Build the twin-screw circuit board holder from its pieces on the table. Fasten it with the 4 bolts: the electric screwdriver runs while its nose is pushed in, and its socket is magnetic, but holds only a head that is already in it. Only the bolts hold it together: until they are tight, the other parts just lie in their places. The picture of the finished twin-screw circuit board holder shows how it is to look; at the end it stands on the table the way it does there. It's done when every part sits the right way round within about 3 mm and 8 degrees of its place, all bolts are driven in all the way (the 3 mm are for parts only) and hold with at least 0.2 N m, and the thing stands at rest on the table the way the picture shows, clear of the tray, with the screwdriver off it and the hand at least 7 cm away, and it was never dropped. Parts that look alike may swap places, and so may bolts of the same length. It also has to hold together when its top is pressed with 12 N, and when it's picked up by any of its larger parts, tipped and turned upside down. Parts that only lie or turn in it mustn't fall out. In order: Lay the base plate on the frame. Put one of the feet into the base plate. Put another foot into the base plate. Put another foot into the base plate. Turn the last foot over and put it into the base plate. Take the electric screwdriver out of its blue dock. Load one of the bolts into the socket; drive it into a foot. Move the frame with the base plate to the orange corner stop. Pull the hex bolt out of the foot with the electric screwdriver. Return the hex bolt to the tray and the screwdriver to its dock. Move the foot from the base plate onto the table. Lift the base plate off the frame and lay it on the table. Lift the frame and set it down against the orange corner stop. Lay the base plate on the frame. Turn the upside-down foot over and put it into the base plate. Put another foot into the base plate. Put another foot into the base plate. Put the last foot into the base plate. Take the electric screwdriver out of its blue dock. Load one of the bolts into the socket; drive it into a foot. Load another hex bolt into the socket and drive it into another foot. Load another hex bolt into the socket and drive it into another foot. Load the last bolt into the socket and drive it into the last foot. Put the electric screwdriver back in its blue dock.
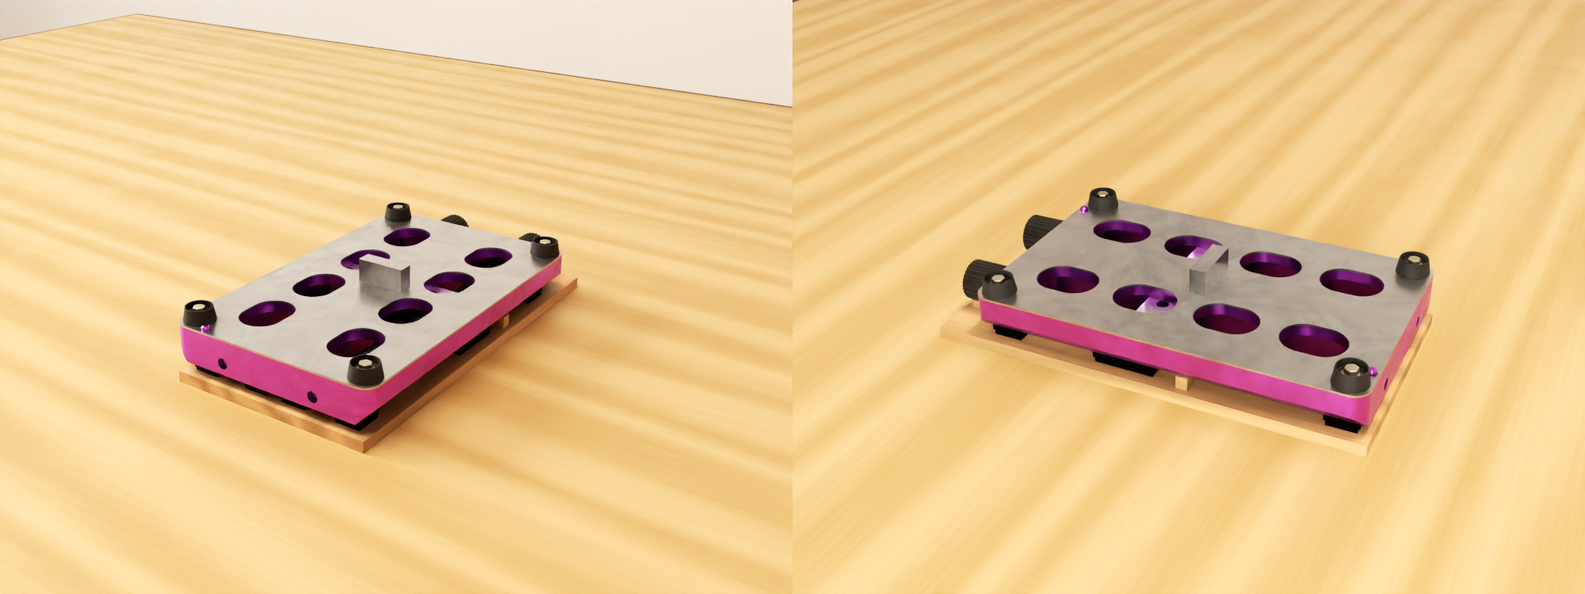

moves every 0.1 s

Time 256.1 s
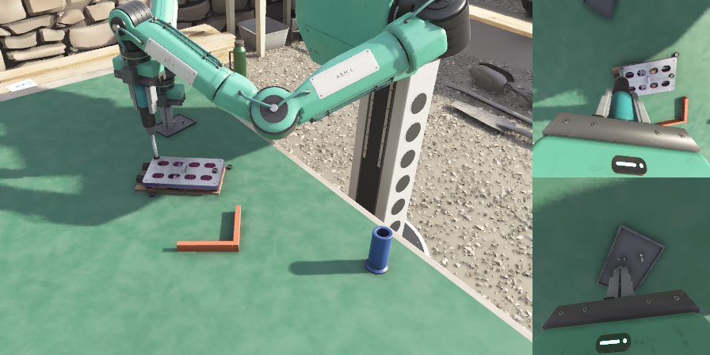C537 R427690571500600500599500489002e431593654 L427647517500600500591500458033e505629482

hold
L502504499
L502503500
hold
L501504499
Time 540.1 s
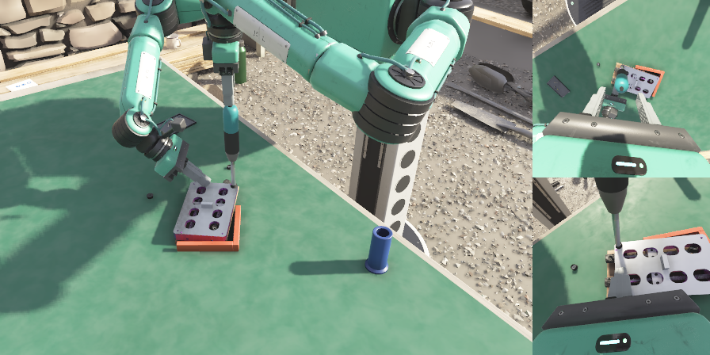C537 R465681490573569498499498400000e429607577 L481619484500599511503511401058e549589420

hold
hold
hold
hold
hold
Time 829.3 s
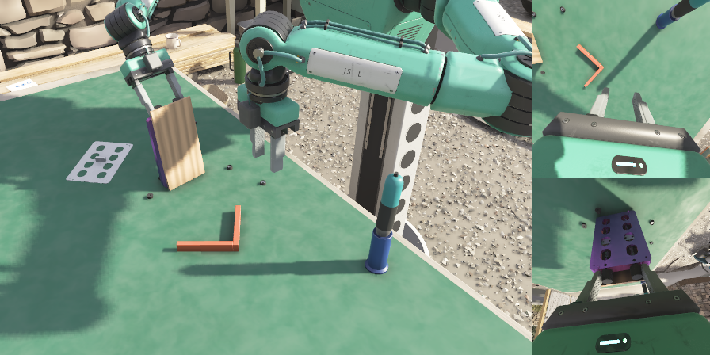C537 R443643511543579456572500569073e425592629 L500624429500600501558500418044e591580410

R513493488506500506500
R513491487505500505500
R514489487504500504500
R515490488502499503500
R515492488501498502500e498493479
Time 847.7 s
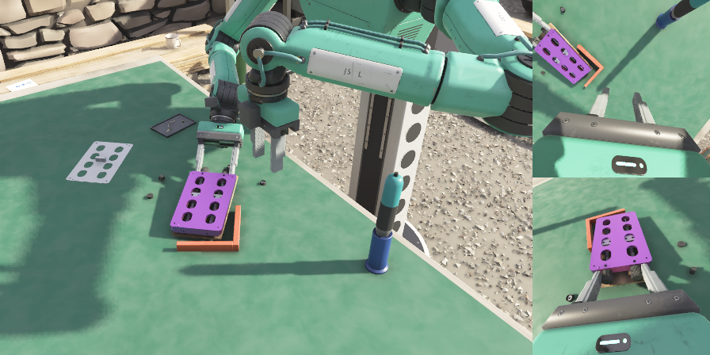C537 R468683500489557418401499513073e466653637 L501624429500600501558501418044e591580410

R500506501495500500500
R500504501
R500502500498500499500e505502501
hold
hold
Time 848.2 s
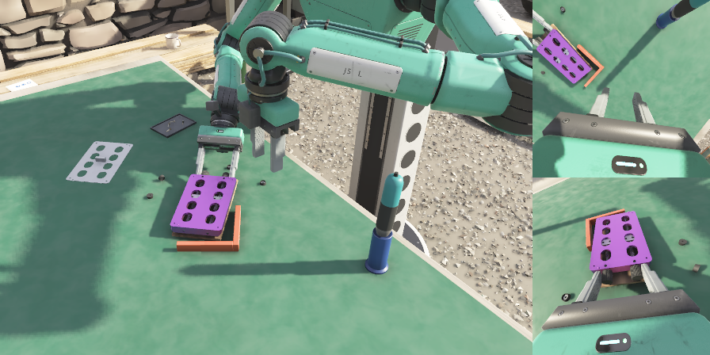C537 R468685500489554416401499513073e472656639 L501624429500600501558501418044e591580410

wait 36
R501498501
R502498502e504503500
R503498502499500498500
Re510505501
R503499502499500499500
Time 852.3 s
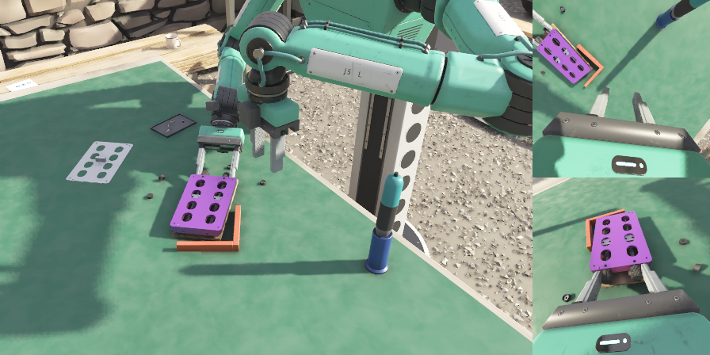C537 R468685500489553416401500514073e475658639 L500624429500600501558501418044e591580410

R503500503498500499500e509504501
R502501503498499499500e508504502
R502502503498499499500
R502502502e508503501
R501500503499500499500
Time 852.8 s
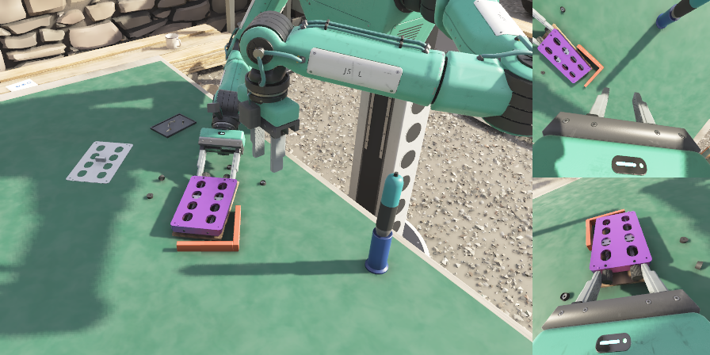C537 R468686500488551415401500514073e481660640 L501624429500600501558501418044e591580410

R501499503499500499500e505502501
R501500502e506503500
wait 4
R501499502
hold
hold
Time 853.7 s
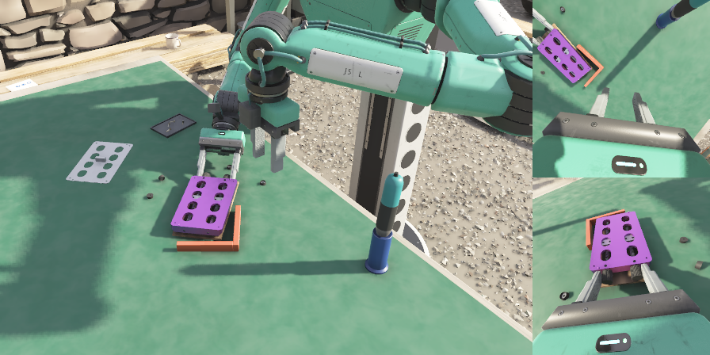C537 R468686500488550414401499514073e484662640 L501624429500600501558501418044e591580410

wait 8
R501501501499500499517
hold
hold
hold
hold
hold
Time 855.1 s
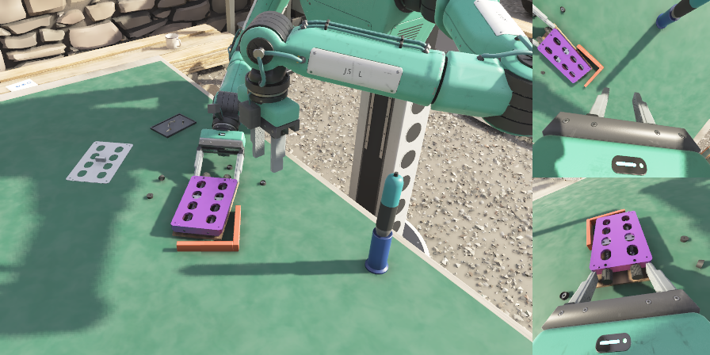C537 R469687500488550414401500514090e484662640 L501624429500600501558501418044e591580410

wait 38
R501495504e502501501
R502488509501499500500e507502505
R498480513505498502500
R490475514512495506500
R482476512519492509500e449478488
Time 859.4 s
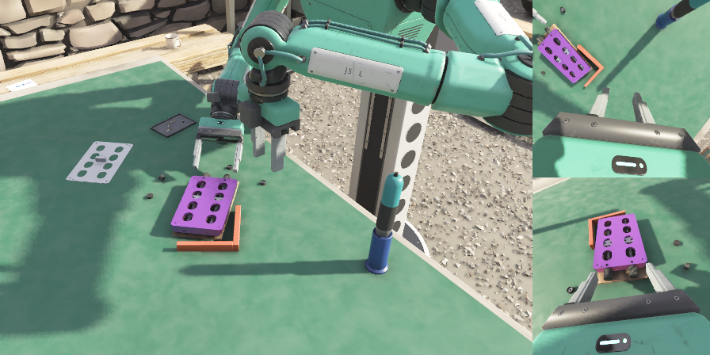C537 R467680505489556418401496510090e481660642 L501624429500600501558501418044e591580410

R477484506525489510500
R475492501527486510500
R474496496528484509500
R473498495528483508460
R472498494528482506460
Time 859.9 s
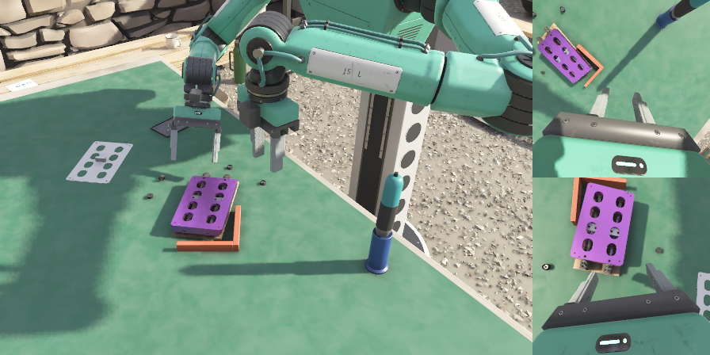C537 R454676504494587450404480478084e454646623 L500624429500600501558500418044e591580410

R471499495528481504460
R472500494527481502460
R474505494525482501460
R479514495521484499476
R486520497515489499500
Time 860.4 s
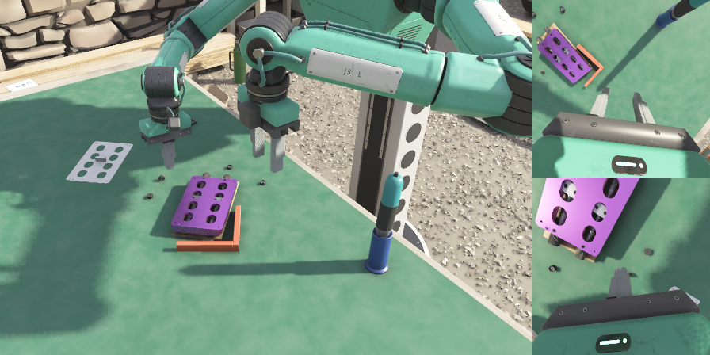C537 R440679501500600494419496442000e442632597 L501624429500600501558500418044e591580410

R493519499507494500500
R498513501
R500506502500500500500
hold
hold
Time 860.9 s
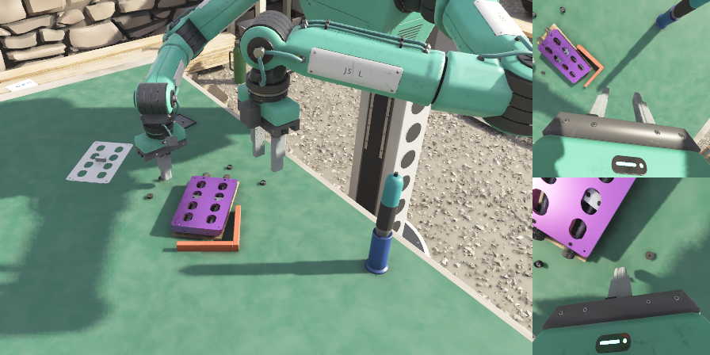C537 R438685501500600501422501438000e443632593 L501624429500600501558500418044e591580410

hold
R500499501
R500502501
R500504501
R500505502
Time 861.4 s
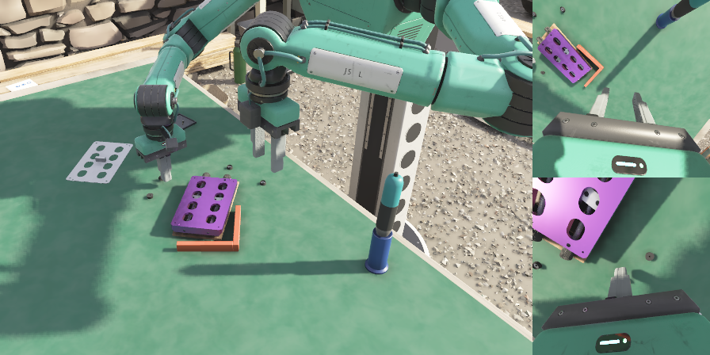C537 R438686500500600501422501438000e443632593 L501624429500600501558501418044e591580410

R499504502
R499504503
R499503503
R498502504
R498501505
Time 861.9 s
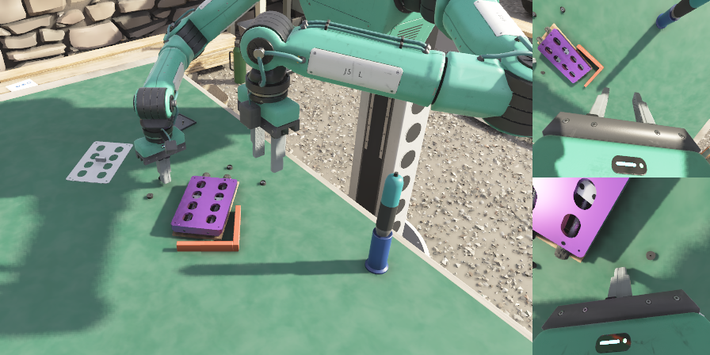C537 R437688501500600501422501438000e443632594 L501624429500600501558501418044e591580410

R497500506
R497499506
R497499506
R498499505
R497500505
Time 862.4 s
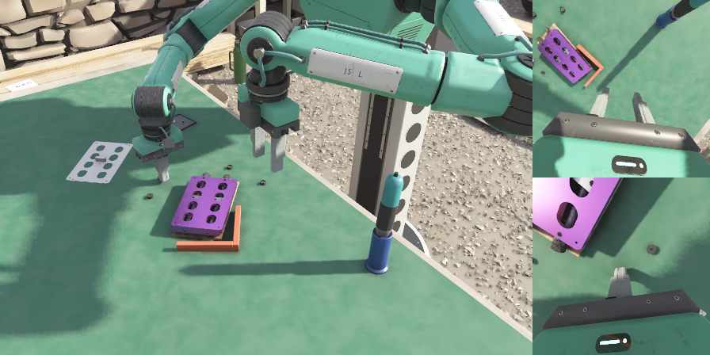C537 R435688504500600501422501438000e442632597 L501624429500600501558501418044e591580410

R497500505
R497500506
R497499506e502503503
R497499505
R498499504
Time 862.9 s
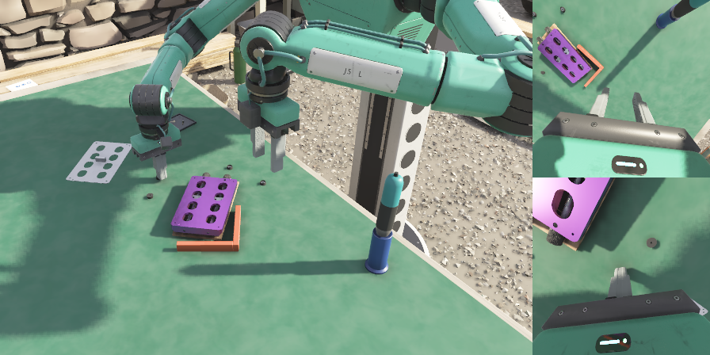C537 R434689506500600501422501438000e442633599 L501624429500600501558501418044e591580410

R498499503
hold
hold
R501499501
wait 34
R500494501
R500486500
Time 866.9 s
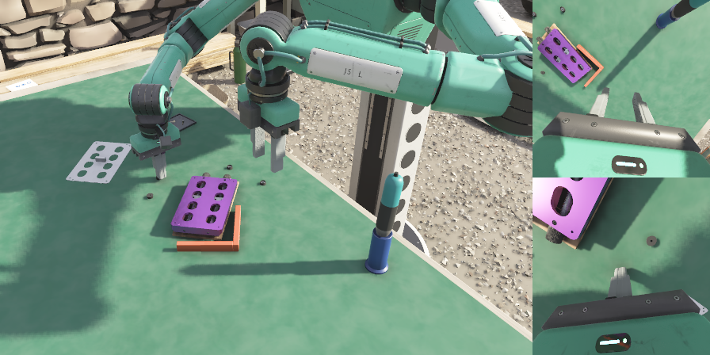C537 R433688507500600501422501438000e442633599 L501624429500600501558501418044e591580410

R499477500
R498470502
R488473508500495500530
R472482515500486500500
R459491521500480500500
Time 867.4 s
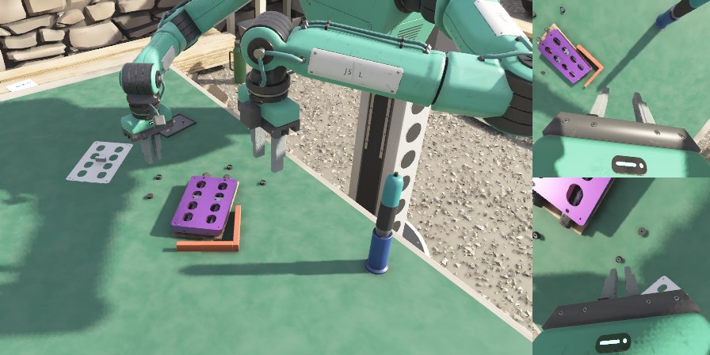C537 R427676509500600501428500431025e437626602 L501624429500600501558501418044e591580410

R455497522500478500500
R454499522500477500500
R455499522500477500500
R456500523500477500500
R457500523500477500500e495491507
